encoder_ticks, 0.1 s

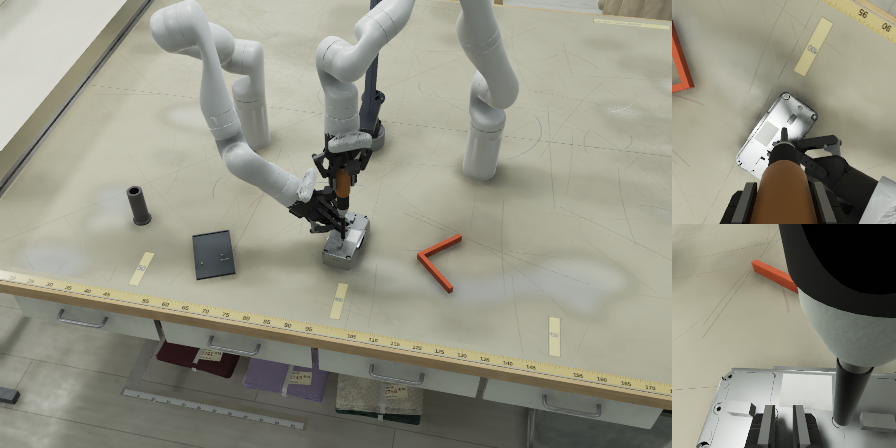R joints -1 50 -24 115 -67 33 -47, 407 1 70, -13 73 -67, 98 0 -19, 12. L joints 44 27 6 81 -2 72 -66, 441 17 254, 1 1 -100, 47 -88 0, 36. Camera 1592 259 1328, -68 -15 -72, -21 98 -1
2034,2615,1778,3354,1291,2421,1513,12,2545,2358,2117,2969,2026,2864,1300,36

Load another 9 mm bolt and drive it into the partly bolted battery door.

2040,2625,1784,3353,1295,2417,1509,12,2545,2358,2116,2973,2026,2859,1299,0
